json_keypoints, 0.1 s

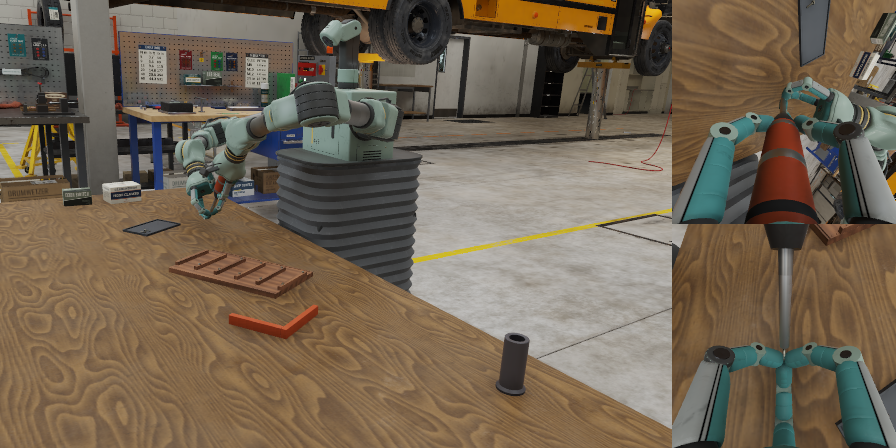R 437 -118 42, -1 67 -74, 87 -36 -34, 3, tips 0 -10 131, 8 5 131, -8 4 130. L 438 -37 143, 1 -66 -75, 72 -52 47, 25, tips 0 21 145, 17 -10 145, -18 -10 145. Base. Camera 1074 1505 502, -54 -80 -27, -83 55 4
{"right": {"points": [438.2, -198.4, 131.0, 427.5, -114.0, 45.7, 447.2, -122.2, 38.0], "thumb": [0.0, -9.6, 130.7], "index": [8.1, 5.0, 130.6], "middle": [-7.8, 4.3, 130.5]}, "left": {"points": [435.9, 42.0, 233.3, 453.6, -49.0, 153.9, 421.6, -25.9, 132.9], "thumb": [0.0, 20.6, 144.9], "index": [17.3, -10.0, 144.7], "middle": [-17.7, -10.4, 144.7]}, "base": [0.0, 0.0, 0.000]}

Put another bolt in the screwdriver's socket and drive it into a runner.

{"right": {"points": [438.0, -198.3, 131.0, 424.1, -112.5, 46.9, 450.4, -123.5, 36.7], "thumb": [0.0, -13.7, 131.7], "index": [11.4, 6.5, 131.8], "middle": [-11.2, 5.9, 131.5]}, "left": {"points": [436.1, 47.8, 240.1, 448.6, -39.4, 157.2, 427.2, -24.0, 143.1], "thumb": [0.0, -4.4, 130.0], "index": [-18.6, 9.1, 115.7], "middle": [20.3, 6.6, 113.7]}}
